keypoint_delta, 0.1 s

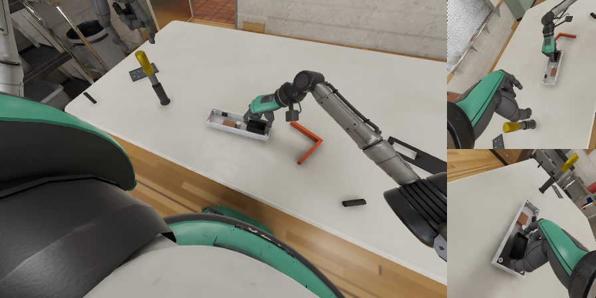R 99 460 353, 0 100 -1, -94 0 34, 42, tips 15 8 124, 15 86 125, 6 45 63, -11 43 56, -22 42 51. L -225 183 411, 0 100 0, -91 0 -42, 33, tips 15 -13 124, 15 -80 125, 6 -43 74, -10 -41 66, -21 -39 59. Base. Head 26 54. Camera 500, -5 88 48, 100 6 0

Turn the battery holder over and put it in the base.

R500506499486501506514501495t501522498i502479498m500499501r500500500l500500500 L500500500496500498504500502t500500500m500500500r500500500l501500499 B500500500
